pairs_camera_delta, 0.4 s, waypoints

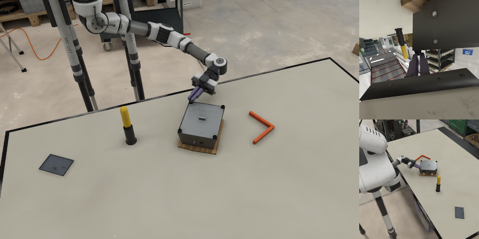R 53 -93 1264, -60 69 -39, 79 46 -40, 6. Base. Camera 954, -4 -70 -72

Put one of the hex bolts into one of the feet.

position x=+0 y=+0 z=+1 grip=-6 | base forward=+0 left=+0 turn_left=+0.0
